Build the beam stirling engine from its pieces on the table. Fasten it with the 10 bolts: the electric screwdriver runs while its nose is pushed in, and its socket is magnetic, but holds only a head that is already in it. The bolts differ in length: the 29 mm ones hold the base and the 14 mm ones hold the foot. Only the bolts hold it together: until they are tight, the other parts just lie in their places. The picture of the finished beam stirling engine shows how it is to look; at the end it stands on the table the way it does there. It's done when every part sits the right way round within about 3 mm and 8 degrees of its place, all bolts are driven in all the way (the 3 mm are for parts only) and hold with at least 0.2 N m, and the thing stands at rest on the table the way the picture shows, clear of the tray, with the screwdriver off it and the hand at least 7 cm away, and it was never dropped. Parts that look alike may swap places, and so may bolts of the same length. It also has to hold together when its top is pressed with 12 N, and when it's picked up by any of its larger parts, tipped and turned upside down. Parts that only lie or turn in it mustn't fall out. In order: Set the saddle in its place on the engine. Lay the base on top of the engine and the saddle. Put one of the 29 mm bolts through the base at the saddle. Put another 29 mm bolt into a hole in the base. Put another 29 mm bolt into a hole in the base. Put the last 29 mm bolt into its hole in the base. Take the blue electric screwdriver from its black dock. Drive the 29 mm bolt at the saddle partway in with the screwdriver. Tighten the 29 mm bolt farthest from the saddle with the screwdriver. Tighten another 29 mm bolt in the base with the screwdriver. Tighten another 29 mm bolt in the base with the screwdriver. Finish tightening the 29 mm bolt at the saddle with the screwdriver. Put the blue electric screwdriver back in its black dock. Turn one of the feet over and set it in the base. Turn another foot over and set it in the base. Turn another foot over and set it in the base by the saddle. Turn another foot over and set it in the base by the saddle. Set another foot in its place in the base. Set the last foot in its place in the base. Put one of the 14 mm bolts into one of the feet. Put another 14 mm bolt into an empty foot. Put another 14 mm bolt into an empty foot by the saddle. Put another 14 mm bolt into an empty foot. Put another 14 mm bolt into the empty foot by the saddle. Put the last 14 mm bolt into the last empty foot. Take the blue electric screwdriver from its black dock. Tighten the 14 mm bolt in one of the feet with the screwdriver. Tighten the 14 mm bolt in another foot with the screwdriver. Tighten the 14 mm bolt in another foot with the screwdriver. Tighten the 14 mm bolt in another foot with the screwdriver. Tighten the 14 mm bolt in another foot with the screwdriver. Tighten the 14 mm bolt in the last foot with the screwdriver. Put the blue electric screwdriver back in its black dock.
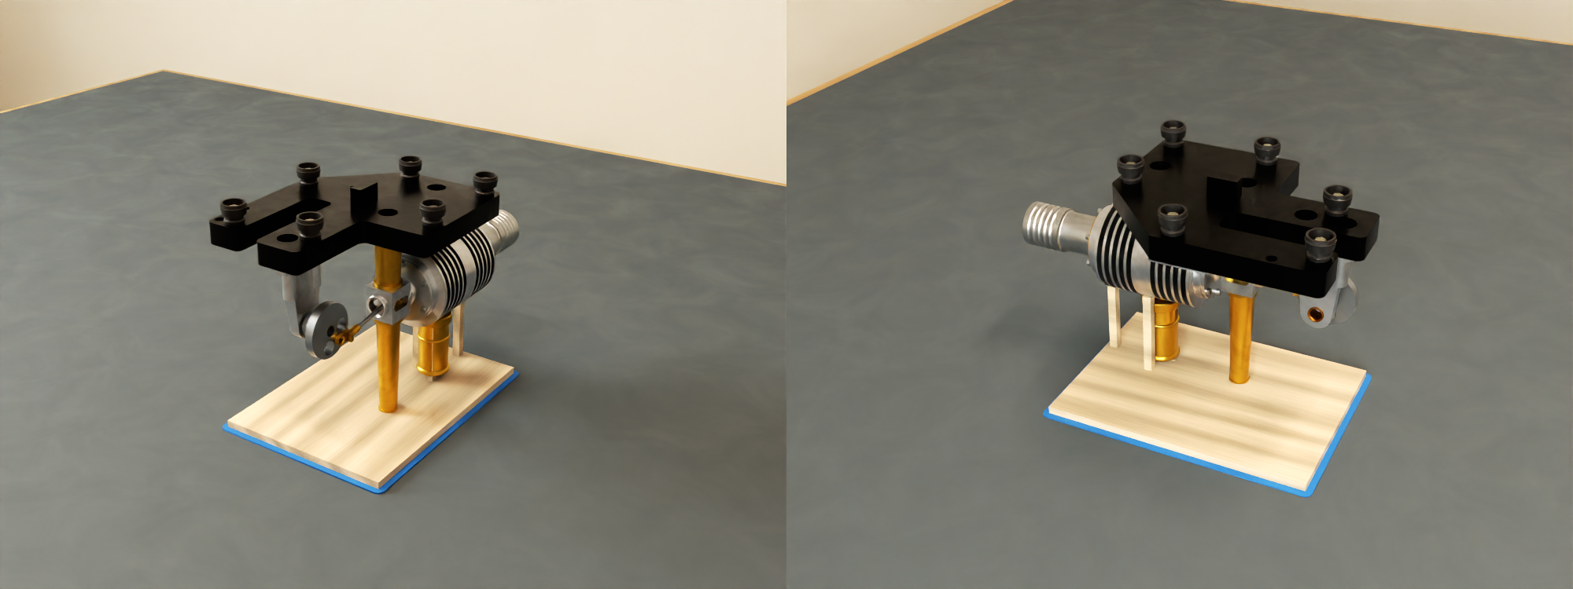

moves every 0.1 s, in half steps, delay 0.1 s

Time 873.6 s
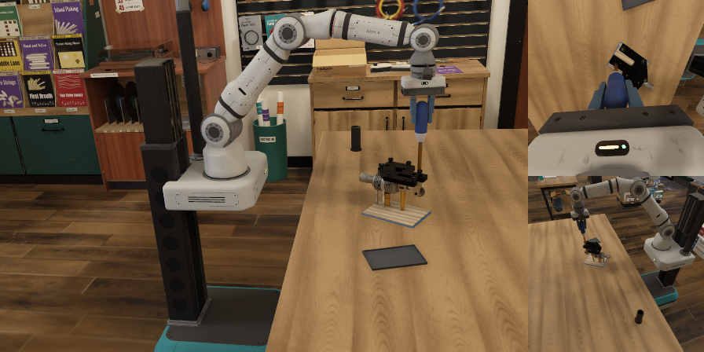C522 R603616609500600498400500506034e517551643

R454468533500518500500
R433474549500524500500
R427484555500526500500
R434496551500524500500
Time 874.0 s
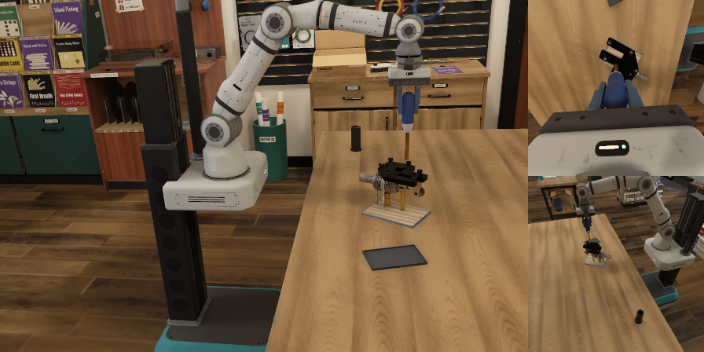C522 R593611616500600498402501519034e508543648

R443504546500522500500
R453508539500518500500
R461512530501514502500
R475512520501510502500
